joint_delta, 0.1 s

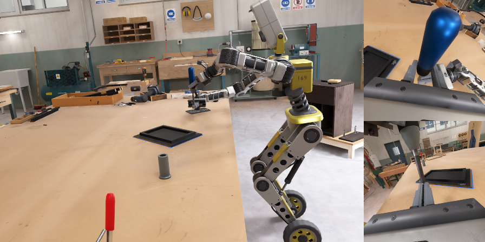R joints 47 31 -53 71 -36 56 -93, 529 -29 98, 9 100 -1, 100 -9 0, 2. L joints 112 25 -107 112 -134 55 85, 529 -19 225, 77 -36 -53, -42 -91 0, 35. Torso joints 307. Base. Camera 317 1846 521, 15 -95 -26, -99 -13 -8

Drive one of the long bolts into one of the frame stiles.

R499500502501503502499502 L498500497500501501498490
